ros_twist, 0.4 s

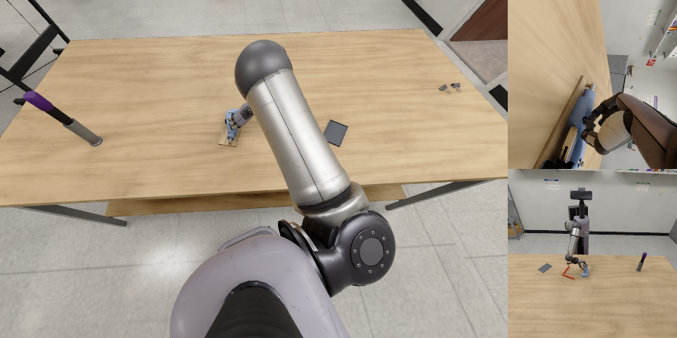R 549 -138 40, 58 31 -76, -47 88 0, 0, tips 15 34 90, 16 45 91, 5 37 58, -8 34 52. Base. Head -24 64. Camera 108 -26 558, 40 -18 -90, -41 -91 0

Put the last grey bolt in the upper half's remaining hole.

twist: {linear: {x: -0.001, y: -0.003, z: 0.003}, angular: {x: 0.19, y: -0.35, z: 0.00}}
gripper: {position: 0.000}
thumb: {thumb_x: 0.000, thumb_y: 0.000, thumb_z: 0.000}
index: {index_x: 0.000, index_y: 0.000, index_z: 0.000}
middle: {middle_x: 0.000, middle_y: 0.000, middle_z: 0.000}
ring: {ring_x: 0.000, ring_y: 0.000, ring_z: 0.000}
cmd_vel: {linear: {x: 0.000, y: 0.000}, angular: {z: 0.000}}
head: {pan: 0.00, tilt: 0.00}
